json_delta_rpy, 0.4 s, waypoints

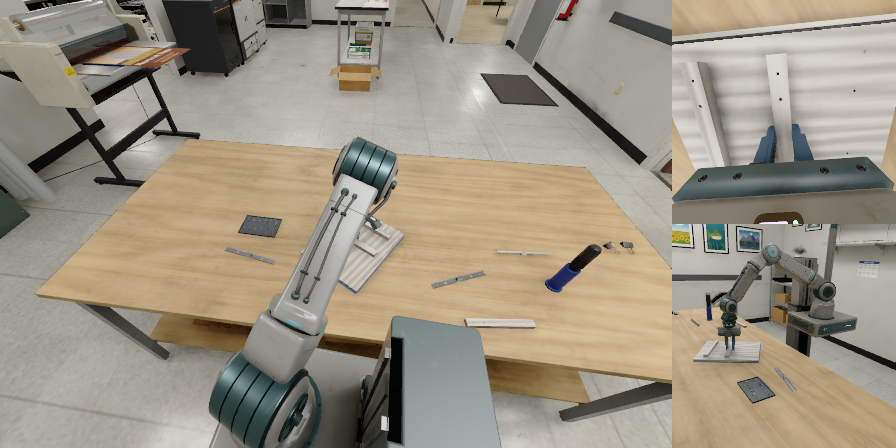R -15 -563 29, 0 0 -100, 48 87 0, 21. Base. Head -80 47. Camera -63 71 786, 12 -67 -73, -98 -17 0

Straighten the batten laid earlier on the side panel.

{"arm": {"position": {"x": -0.1, "y": -0.2, "z": 1.7}, "grip": 0.36}}
